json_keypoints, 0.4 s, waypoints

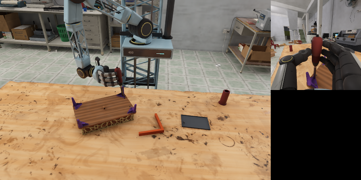R 477 -101 196, 49 86 18, 87 -49 -3, 29, tips 0 -26 174, 30 27 178, 0 27 178, -30 24 177. Camera 1359 60 702, -83 -6 -56, -8 100 2
{"arm": {"points": [418.5, -204.0, 174.7, 455.6, -89.3, 196.5, 498.5, -113.4, 195.0], "thumb": [0.0, -25.5, 174.5], "index": [30.3, 27.4, 177.8], "middle": [0.0, 27.1, 177.8], "ring": [-30.3, 24.1, 177.0]}}

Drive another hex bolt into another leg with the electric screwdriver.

{"arm": {"points": [420.1, -198.1, 182.5, 463.8, -86.1, 197.7, 493.9, -103.1, 197.2], "thumb": [0.0, -7.3, 168.1], "index": [30.3, 15.3, 174.5], "middle": [0.0, 15.4, 174.3], "ring": [-30.3, 16.9, 175.1]}}
